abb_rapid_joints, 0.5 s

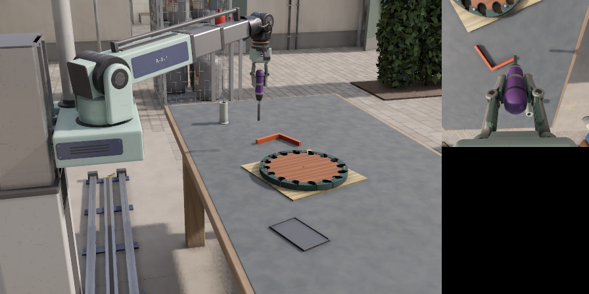R joints -33 96 123 123 1 -96 124, 635 385 272, 0 1 -100, -100 1 0, 32. Torso joints 695. Base. Camera 83 -1375 728, 21 91 -37, 97 -22 -1
MoveAbsJ [-33.5,96.1,122.6,122.6,0.5,-95.8,123.9], vmax, fine, tool0;
g_MoveTo 31.6;
Set_torso [695.0];
Set_base [0.0,0.0,0.0];

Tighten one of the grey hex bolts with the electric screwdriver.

MoveAbsJ [-23.1,92.8,101.1,101.1,0.3,-92.5,113.4], vmax, fine, tool0;
g_MoveTo 21.8;
Set_base [0.0,0.2,0.0];
